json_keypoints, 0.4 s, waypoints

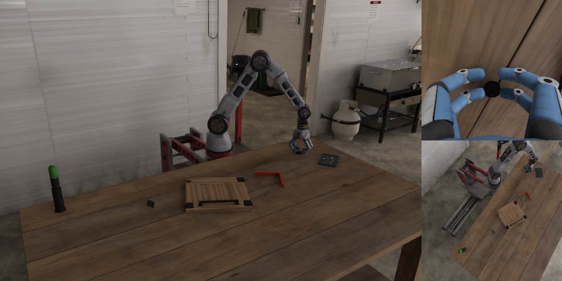R 621 377 9, 0 0 -100, 91 42 0, 18, tips 18 -17 129, 18 17 129, -18 20 130, -18 -20 130. Base. Camera 2023 -1037 881, -80 46 -38, 50 87 0
{"arm": {"points": [620.9, 376.9, 128.7, 603.5, 368.7, 8.7, 638.2, 384.9, 8.7], "thumb": [18.3, -17.4, 129.5], "index": [18.4, 16.8, 128.5], "middle": [-18.4, 20.1, 129.9], "ring": [-18.4, -19.8, 129.6]}, "base": [0.0, 0.0, 0.000]}

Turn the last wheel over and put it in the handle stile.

{"arm": {"points": [624.0, 333.6, 146.0, 605.2, 330.2, 26.1, 642.6, 337.3, 26.0], "thumb": [18.3, -18.1, 129.4], "index": [18.4, 17.2, 128.6], "middle": [-18.4, 16.9, 128.9], "ring": [-18.4, -17.0, 128.3]}, "base": [0.0, -0.2, 0.000]}
